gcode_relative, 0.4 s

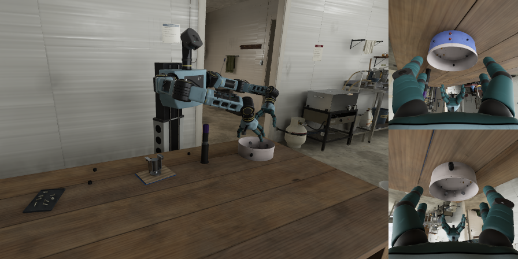R 539 -36 925, -9 57 -82, -99 -15 0, 108, tips 19 -62 131, 19 62 131, -19 62 131, -19 -63 131. L 499 250 925, 8 -57 -82, 99 14 0, 108, tips 19 62 131, 19 -63 131, -19 -63 131, -19 63 131. Base. Camera 1016 -1144 1320, -59 75 -30, 78 62 2

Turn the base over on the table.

T1 G91 G1 X-1.0 Y3.2 Z-50.9 A0.0 B0.0 C0.0 S46.4
T1 M100 (thumb) 0.0 29.1 1.5
T1 M100 (index) 0.0 -42.6 -0.4
T1 M100 (middle) 0.0 -42.6 -0.4
T1 M100 (ring) 0.0 42.6 -0.3
T2 G91 G1 X-2.5 Y4.2 Z-49.3 A0.0 B0.0 C0.0 S46.4
T2 M100 (thumb) 0.0 -29.1 1.5
T2 M100 (index) 0.0 42.6 -0.3
T2 M100 (middle) 0.0 42.6 -0.4
T2 M100 (ring) 0.0 -42.6 -0.3
